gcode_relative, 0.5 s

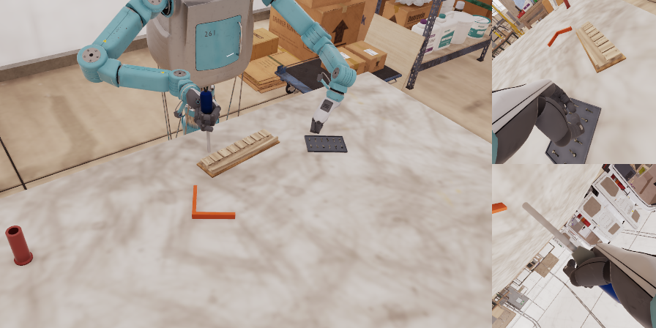R 604 -349 278, 77 -64 -2, 64 77 3, 0, tips 37 65 102, 19 34 73, 6 34 73. L 564 166 51, -16 12 -98, -38 91 18, 0, tips 18 -36 104, 19 -56 106, 6 -43 72. Base. Camera 1548 -922 1060, -61 47 -64, 57 82 6

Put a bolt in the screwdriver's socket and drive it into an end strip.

T2 G91 G1 X25.1 Y19.6 Z-5.2 A-6.9 B-7.5 C-17.5 S5.6
T2 M100 (middle) 0.3 0.1 1.0
